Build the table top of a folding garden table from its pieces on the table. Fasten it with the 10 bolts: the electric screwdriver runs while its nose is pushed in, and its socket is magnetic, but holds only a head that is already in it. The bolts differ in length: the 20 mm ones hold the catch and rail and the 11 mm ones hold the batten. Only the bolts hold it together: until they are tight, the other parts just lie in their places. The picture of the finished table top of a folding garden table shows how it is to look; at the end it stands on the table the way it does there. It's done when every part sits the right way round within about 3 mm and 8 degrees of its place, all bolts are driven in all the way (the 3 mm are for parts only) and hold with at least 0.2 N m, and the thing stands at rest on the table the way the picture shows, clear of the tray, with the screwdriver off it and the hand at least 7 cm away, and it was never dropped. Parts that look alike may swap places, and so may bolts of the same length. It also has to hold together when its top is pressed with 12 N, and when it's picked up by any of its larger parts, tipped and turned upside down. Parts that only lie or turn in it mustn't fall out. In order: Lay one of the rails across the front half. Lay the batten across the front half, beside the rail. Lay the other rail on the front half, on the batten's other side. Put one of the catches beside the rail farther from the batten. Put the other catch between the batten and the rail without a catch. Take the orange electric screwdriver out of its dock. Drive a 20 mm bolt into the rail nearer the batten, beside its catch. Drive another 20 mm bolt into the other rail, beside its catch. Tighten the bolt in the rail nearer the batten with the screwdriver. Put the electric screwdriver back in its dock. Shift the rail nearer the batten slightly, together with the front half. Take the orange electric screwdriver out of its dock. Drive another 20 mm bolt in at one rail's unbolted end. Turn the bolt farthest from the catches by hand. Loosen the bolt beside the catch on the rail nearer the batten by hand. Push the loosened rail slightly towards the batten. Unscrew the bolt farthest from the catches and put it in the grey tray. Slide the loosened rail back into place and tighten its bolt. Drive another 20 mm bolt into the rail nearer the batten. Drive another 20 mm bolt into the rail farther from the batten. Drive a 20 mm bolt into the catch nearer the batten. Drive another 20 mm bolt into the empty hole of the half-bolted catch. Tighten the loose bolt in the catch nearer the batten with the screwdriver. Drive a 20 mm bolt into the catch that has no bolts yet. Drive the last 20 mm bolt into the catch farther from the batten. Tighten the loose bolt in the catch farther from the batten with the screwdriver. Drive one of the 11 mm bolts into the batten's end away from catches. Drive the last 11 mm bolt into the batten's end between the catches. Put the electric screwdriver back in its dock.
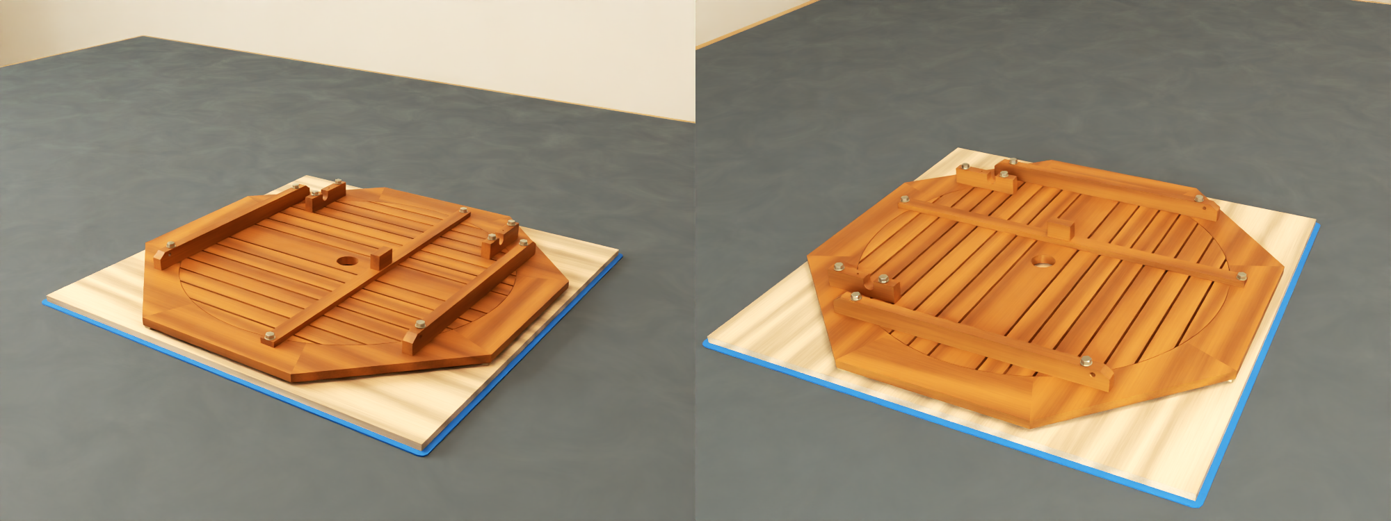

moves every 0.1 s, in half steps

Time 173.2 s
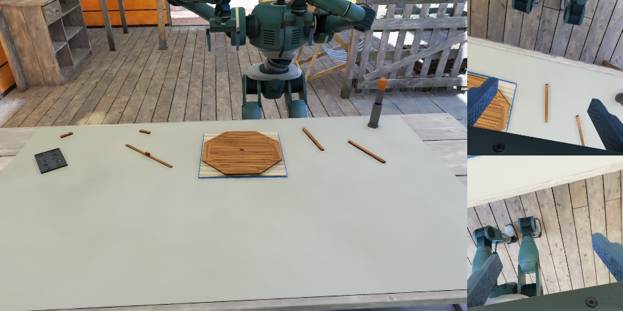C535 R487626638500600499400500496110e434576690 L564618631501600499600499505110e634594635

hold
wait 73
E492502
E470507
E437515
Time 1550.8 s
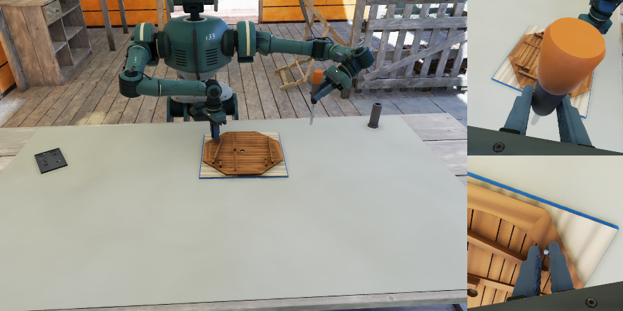C535 R478696569500600500454500589011e405630557 L572641551422561484479498598029e593624632

R500500502500606500500
R500500502500606500500
R500500500500608500500
R498500500500608500500
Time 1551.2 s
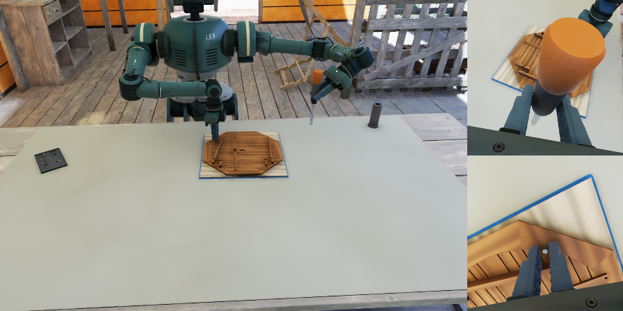C535 R479696569499600500532500595011e405633558 L572641551422561484479498598029e593624632

R498500500500606500500
R500500500500606500500
R500500500500606500500
R500500500500606500500
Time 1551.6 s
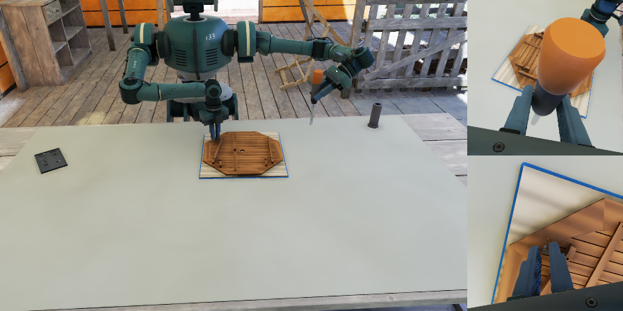C535 R479696569500600500591500542011e404637559 L572641551422561484479498598029e593624632

R500500500500608502500
R502500500500608502500
R500500500500606500500
R500500500500606500500
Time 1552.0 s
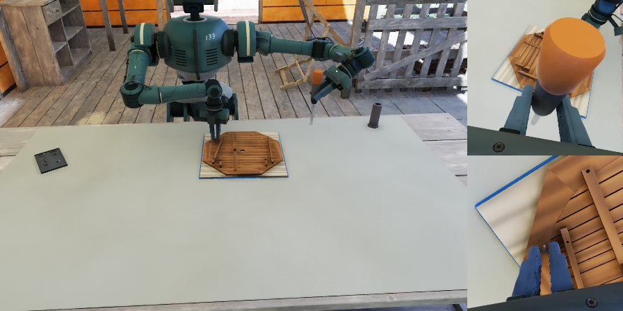C535 R480696569500600501593500464011e404642560 L572641551422561484479498598029e593624632

R500500500500602500500
R500500500500566500500
R500500500500524500488
R500500500
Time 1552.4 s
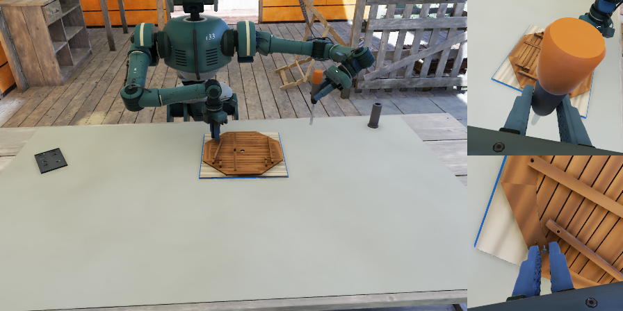C535 R480696568500600501565500424008e404645561 L572641551422561484479498598029e593624632

hold
hold
R500500500500496500500
R500500500498460500500
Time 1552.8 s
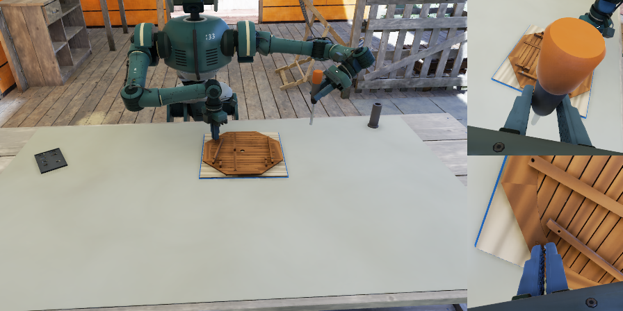C535 R480696568500600501565501424004e404645561 L572641551422561484479498598029e593624632

R500500500498418500500
R500500500500398500500
R502500500500394500500
R502500498500394500500
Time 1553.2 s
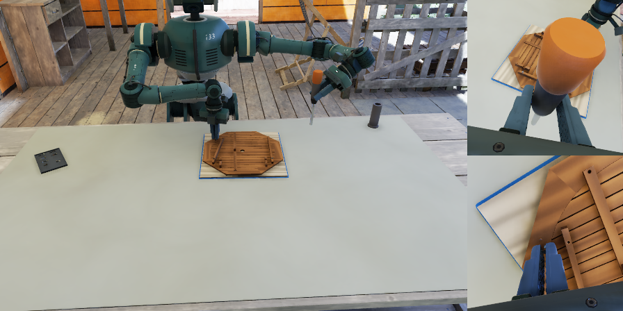C535 R480696569499600500599501484004e405641560 L572641551422561484479498598029e593624632

R502500498500394500500
R502500498500392500500
R500500498498392498500
R500500498498394498500
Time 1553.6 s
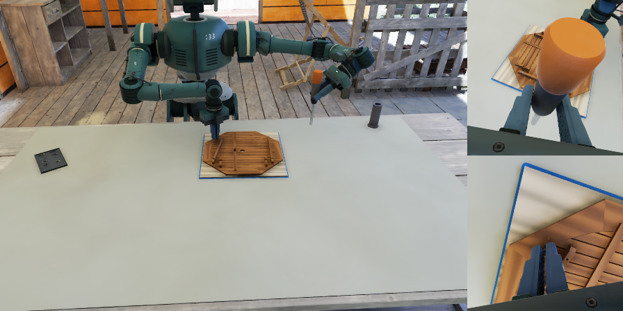C535 R479696569499600500580501560004e405636559 L572641551422561484479498598029e593624632

R500500500498394500500
R502500500500392500500
R502500500500392500500
R502500500500394498500
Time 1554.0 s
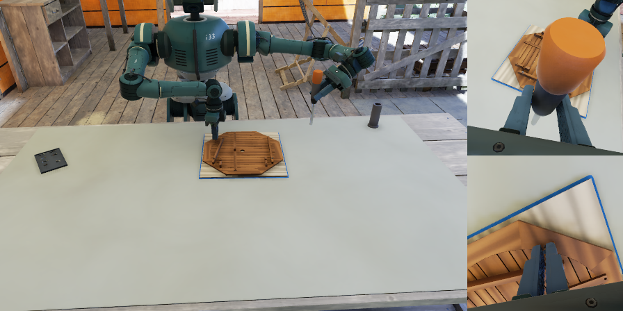C535 R479696569499600500512500599004e406632558 L572641551422561484479498598029e593624632

R500500500500394498500
R500500500500394500500
R500500500500392500500
R500500500500392500500
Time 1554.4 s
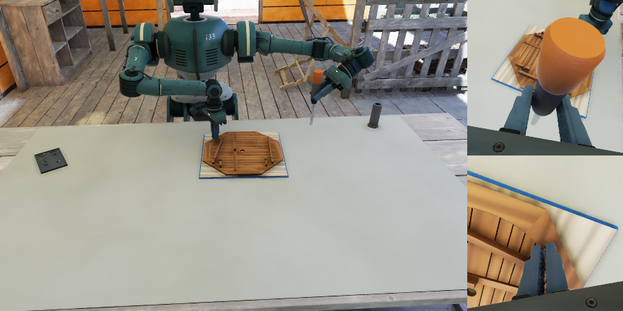C535 R478696569499600499437500577004e406629557 L572641551422561484479498598029e593624632

R500500498500394498500
R500500498500394500500
R500500498500394500500
R500500500500392500500
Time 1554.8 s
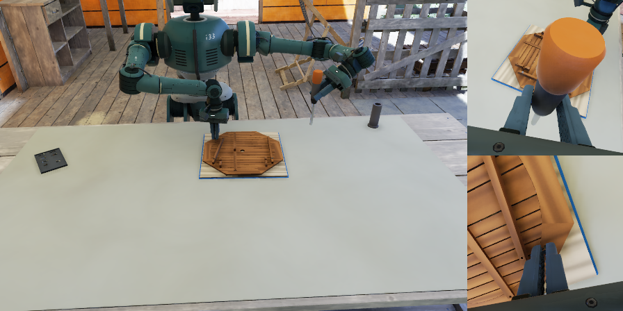C535 R478696568500600500400500508004e406626557 L572641551422561484479498598029e593624632

R500500500500392498500
R500500500500394498500
R500500500500394500500
R500500500498392500500
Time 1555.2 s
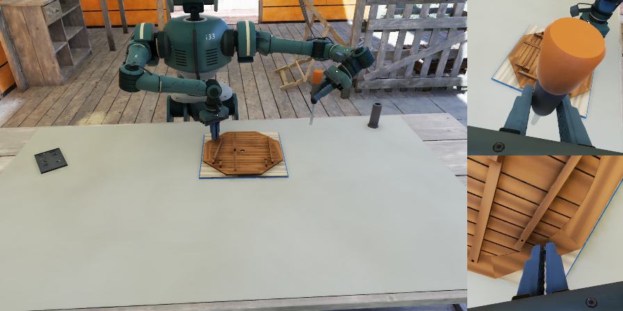C535 R479696568500600500425501434004e407624557 L572641551422561484479498598029e593624632

R502500500498398500500
R502500500500434500500
hold
R500500500500496498500
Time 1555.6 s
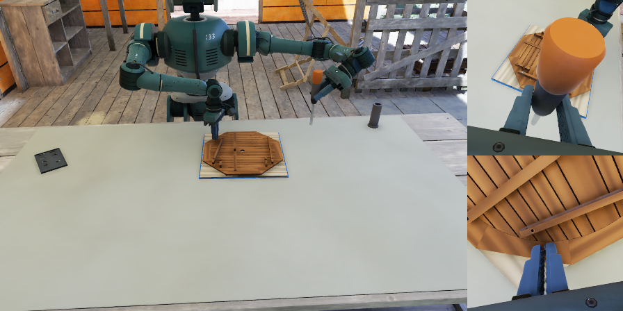C535 R479696568500600500466500406004e407622557 L572641551422561484479498598029e593624632

hold
R502500500500500500500
hold
hold
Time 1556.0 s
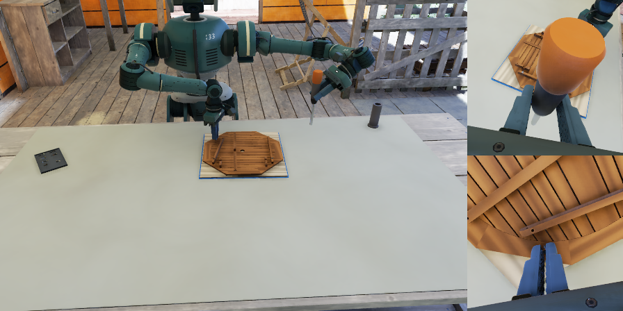C535 R479696568500600500466500406004e407622557 L572641551422561484479498598029e593624632

hold
R500500500500500498514
R500500500500500498507
hold
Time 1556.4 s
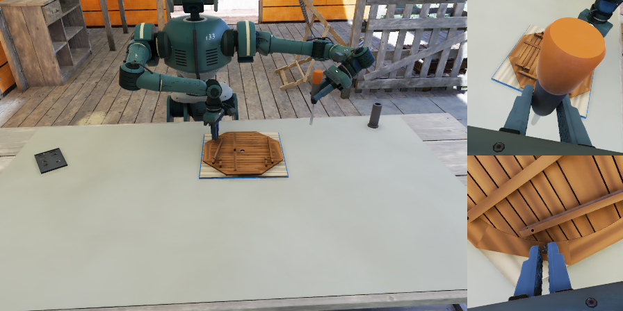C535 R479696568501600500467500406011e407623556 L572641551422561484479498598029e593624632

hold
R500500500500518500500
R500500500500558500500
R500500500500592500500
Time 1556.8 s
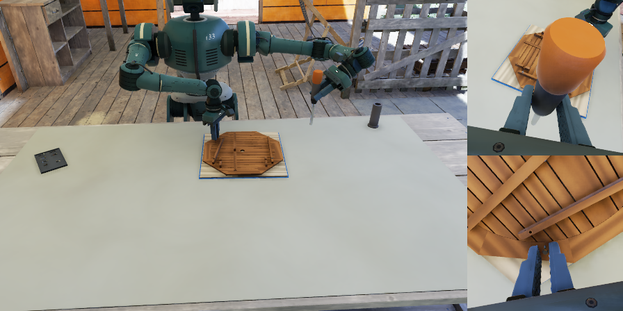C535 R479696568501600500449500414011e407623557 L572641551422561484479498598029e593624632

R500500500500606500500
R500500500500608500500
R500498500500606500500
R500498500500606500500
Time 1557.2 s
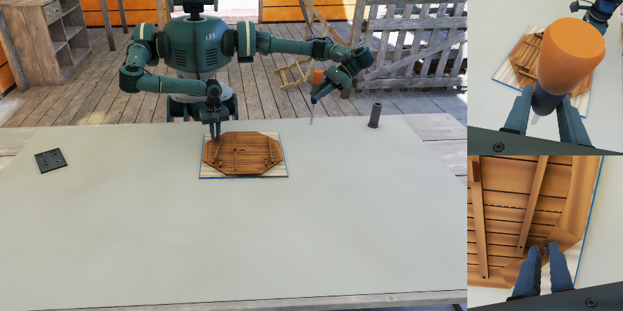C535 R479696568501600499403500477011e406625557 L572641551422561484479498598029e593624632

R500500500500606500500
R500500500500608500500
R500500500500608500500
R500500500500606500500
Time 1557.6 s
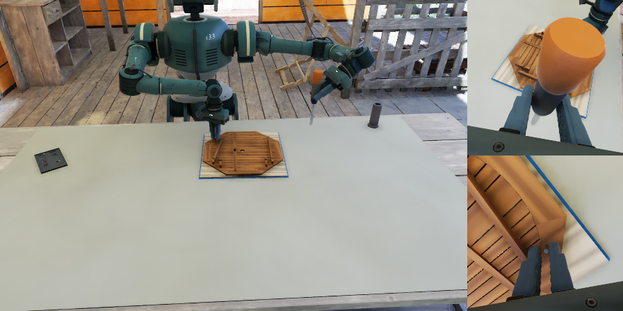C535 R478696569500600499416500554011e406628557 L572641551422561484479498598029e593624632

R500500500500606500500
R500500500500606500500
R500502502500606500500
R498502502500608500500
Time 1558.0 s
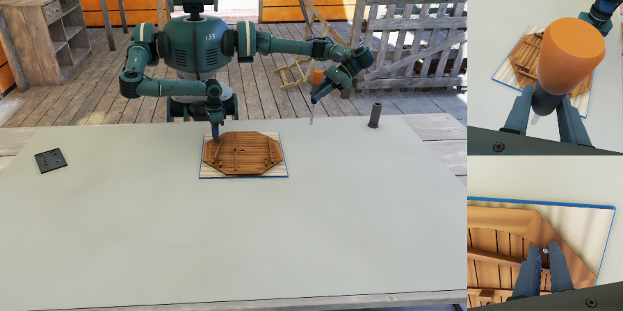C535 R479696569499600500480500598011e405631557 L572641551422561484479498598029e593624632

R500500500500608500500
R500500500500606500500
R500500500500606500500
R500500500500608500500
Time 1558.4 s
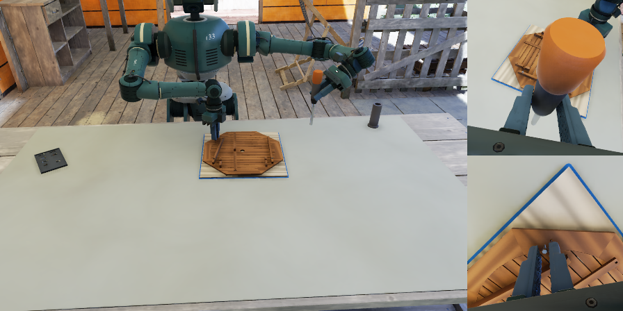C535 R479696569500600500557500582011e405635558 L572641551422561484479498598029e593624632

R500500500500608500500
R500500500500606500500
R498500500500606502500
R498500500500606502500e500512502
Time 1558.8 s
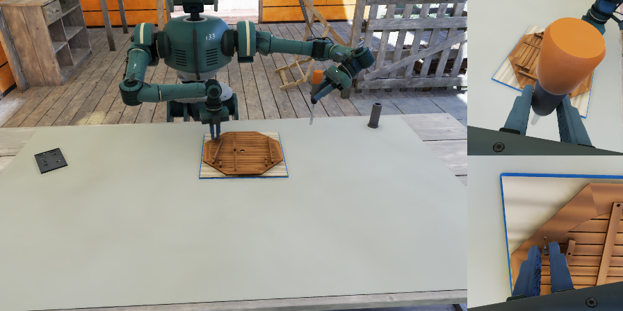C535 R480696569499600500599500515011e405639559 L572641551422561484479498598029e593624632

R500500500500606500500
R502500500498606500500
R500500502500608500500
R500500502500590500500
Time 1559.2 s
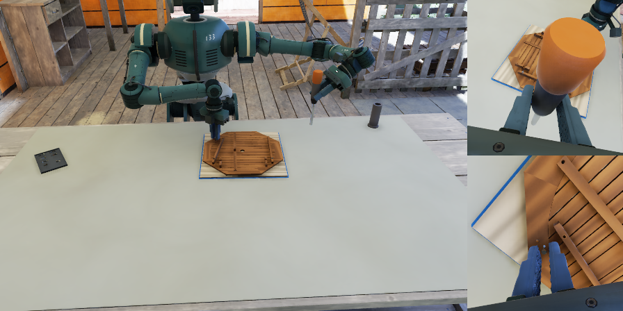C535 R480696569500600500580500439011e405643560 L572641551422561484479498598029e593625632

R500500500500548500500
R500500500500514500488
R500500500500502500500
hold
